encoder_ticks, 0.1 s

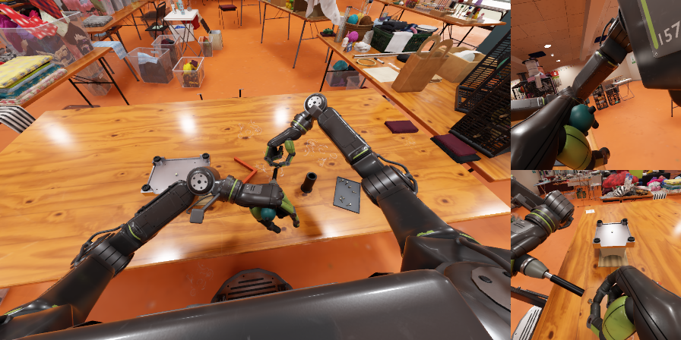R joints 54 30 -40 74 101 -102 -22, 435 -133 171, -64 11 -76, 25 96 -7, 0, tips 19 41 106, 19 54 107, 7 45 62, -10 43 56, -22 42 51. L joints 36 23 -55 117 103 -57 -30, 233 -102 207, -47 -52 -71, 5 79 -61, 21, tips 15 -22 124, 15 -71 125, 6 -44 74, -9 -37 71, -22 -33 68. Torso joints 408. Base. Head -8 52. Camera 98 -11 610, 61 -8 -79, -14 -99 0
2657,2385,1593,2892,3202,882,1801,0,19,41,106,19,54,107,7,45,62,-10,43,56,-22,42,51,2457,2305,1424,3375,3217,1394,1701,21,15,-22,124,15,-71,125,6,-44,74,-9,-37,71,-22,-33,68,408,0,0,2048,1959,2637

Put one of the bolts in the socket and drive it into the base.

2656,2385,1594,2900,3203,884,1807,0,19,50,101,22,42,97,7,45,63,-10,43,56,-22,42,52,2460,2305,1424,3378,3214,1394,1703,20,15,-23,124,15,-71,125,6,-45,73,-10,-43,61,-21,-40,50,408,0,0,2048,1959,2637
